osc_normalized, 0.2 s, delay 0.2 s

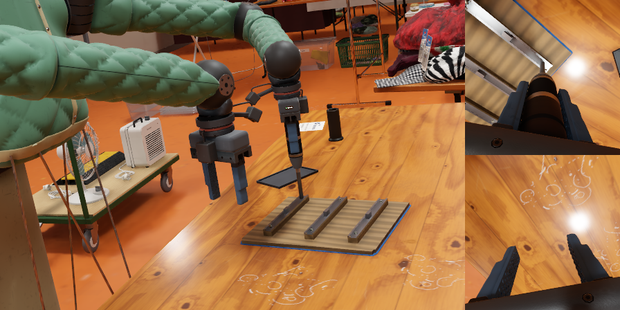R 659 -190 201, 0 0 -100, 94 -34 0, 60. L 649 232 160, 0 1 -100, -34 94 0, 35. Camera 1191 -1274 635, -41 87 -29, 91 38 -15

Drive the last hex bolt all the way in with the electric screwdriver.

[0.000, 0.000, 0.000, 0.000, 0.000, 0.000, -0.09, 0.000, 0.000, 0.000, 0.000, 0.000, 0.000, 1.00]
